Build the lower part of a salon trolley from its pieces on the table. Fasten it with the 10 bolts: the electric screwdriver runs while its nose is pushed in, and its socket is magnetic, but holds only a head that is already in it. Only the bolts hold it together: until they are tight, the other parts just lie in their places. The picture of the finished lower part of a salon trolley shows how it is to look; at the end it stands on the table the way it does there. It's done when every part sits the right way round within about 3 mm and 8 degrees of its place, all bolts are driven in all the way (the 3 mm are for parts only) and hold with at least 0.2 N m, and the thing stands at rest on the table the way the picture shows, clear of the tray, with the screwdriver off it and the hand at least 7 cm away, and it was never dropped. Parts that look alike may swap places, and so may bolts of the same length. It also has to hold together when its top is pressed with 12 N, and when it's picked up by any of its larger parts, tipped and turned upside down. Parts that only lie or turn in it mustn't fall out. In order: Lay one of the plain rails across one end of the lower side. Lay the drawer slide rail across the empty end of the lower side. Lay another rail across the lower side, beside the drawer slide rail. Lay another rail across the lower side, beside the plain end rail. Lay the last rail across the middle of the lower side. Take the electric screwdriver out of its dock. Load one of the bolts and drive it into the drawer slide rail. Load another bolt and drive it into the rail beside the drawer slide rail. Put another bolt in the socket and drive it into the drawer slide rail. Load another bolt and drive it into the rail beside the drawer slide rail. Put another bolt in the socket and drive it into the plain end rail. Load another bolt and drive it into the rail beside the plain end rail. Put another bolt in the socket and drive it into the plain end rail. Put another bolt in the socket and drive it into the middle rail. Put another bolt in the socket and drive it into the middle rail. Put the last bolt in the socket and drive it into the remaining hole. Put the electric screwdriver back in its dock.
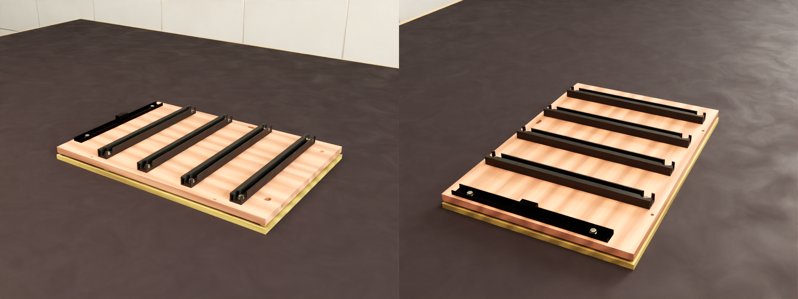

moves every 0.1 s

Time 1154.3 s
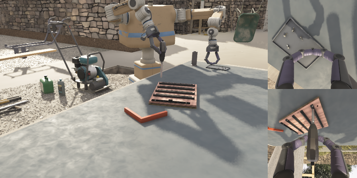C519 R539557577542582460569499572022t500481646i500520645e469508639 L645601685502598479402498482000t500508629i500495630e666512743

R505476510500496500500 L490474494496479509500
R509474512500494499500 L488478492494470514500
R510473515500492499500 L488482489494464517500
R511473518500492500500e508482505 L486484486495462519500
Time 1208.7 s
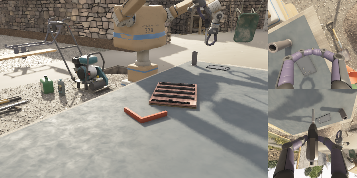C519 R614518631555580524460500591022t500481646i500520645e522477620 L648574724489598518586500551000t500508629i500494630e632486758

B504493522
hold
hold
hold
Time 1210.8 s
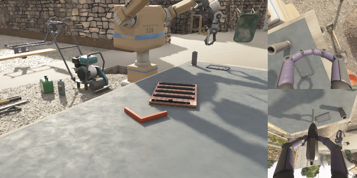C519 R617518633554580526456500590022t500481646i500520645e525477618 L647574727488598517584500555000t500508629i500494630e630486760

R493495491500501500500
R489500482500504500500
R485506473500506500500
R482510466500508500500
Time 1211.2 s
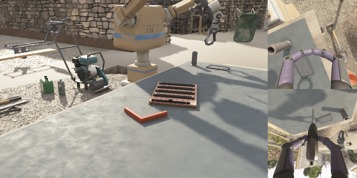C519 R614519625555580523461500592022t500481646i500520645e521478614 L648574727488598517584500555000t500508629i500494630e630486760

R479511462500509500500
R478513459500510500500
R477516458500510500500
R478517458500510500500
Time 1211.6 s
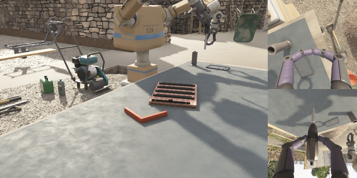C519 R606525608558580515474500597022t500481646i500520645e512483604 L647574727488598517584500555000t500508629i500494630e630486760

R478516459500510500500
R478516460500510500500
R477516459499510500500
R477517458499510500500
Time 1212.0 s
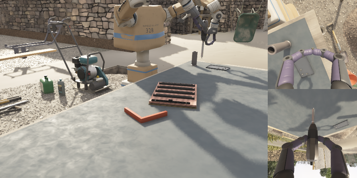C519 R597533589559580507488500599022t500481646i500520645e503489597 L647574727488598517584500555000t500508629i500494630e630486760

R477518456500510500500
R479517456500510500500
R479516457500510500500
R480516459499510500500
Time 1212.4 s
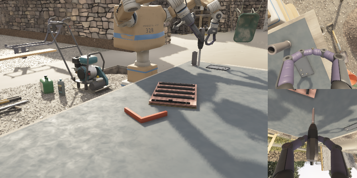C519 R588541570560580499503500600022t500481646i500520645e496494593 L647574727488598517584500555000t500508629i500494630e630486760

R480519460499510500500e494509496
R482522462500510500500
R483523466500510500500
R487525476499507500500
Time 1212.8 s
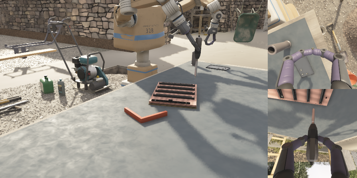C519 R581551553559580490517500599022t500481646i500520645e493499591 L647574727488598517584500555000t500508629i500494630e630486760

R491526486499504500500
R495520495
R497512501
R498505503
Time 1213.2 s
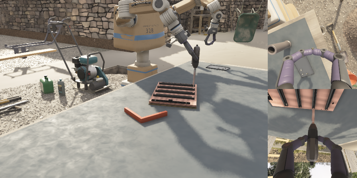C519 R578560549558580488520500598022t500481646i500520645e491504590 L647574727488598517584500555000t500508629i500494630e630486760

hold
hold
hold
hold
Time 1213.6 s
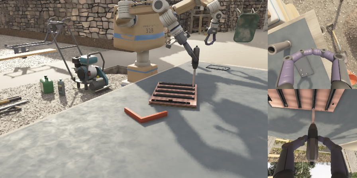C519 R578561549558580488520500598022t500481646i500520645e491505590 L647574727488598517584500555000t500508629i500494630e630486760

hold
hold
hold
hold
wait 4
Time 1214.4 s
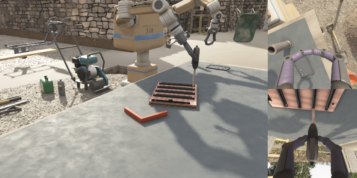C519 R578561549558580488520500598022t500481646i500520645e491504590 L647574727488598517584500555000t500508629i500494630e630486760

hold
hold
Ri500455472
hold
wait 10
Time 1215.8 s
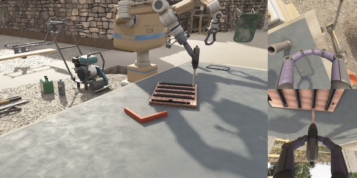C519 R578561549558580488520500598022t500481646i500520645e491504590 L647574727488598517584500555000t500508629i500494630e630486760

hold
hold
hold
hold
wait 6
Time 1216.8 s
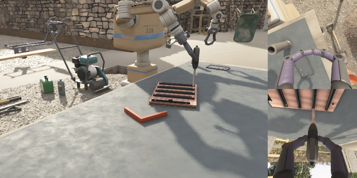C519 R578561549558580488520500598022t500481646i500520645e491504590 L647574727488598517584500555000t500508629i500494630e630486760

hold
hold
hold
hold
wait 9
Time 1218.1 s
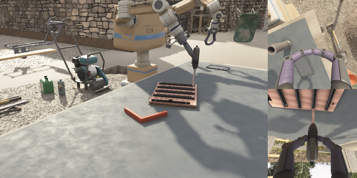C519 R578561549558580488520500598022t500481646i500520645e491504590 L647574727488598517584500555000t500508629i500494630e630486760

hold
hold
hold
hold
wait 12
